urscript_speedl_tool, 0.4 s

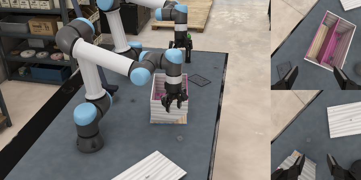R 135 898 1275, 0 100 1, -86 1 -50, 57. L 224 853 1743, -3 96 -28, -95 -12 -30, 85. Camera 1143, -3 53 85, 100 6 0

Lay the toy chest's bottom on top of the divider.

speedl(in_tool([0.110, 0.181, 0.074, 0.00, 0.00, 1.19]), a=5) # right
rq_move(129) # right
speedl(in_tool([-0.047, 0.095, 0.030, -0.09, 0.28, 0.98]), a=5) # left
rq_move(0) # left
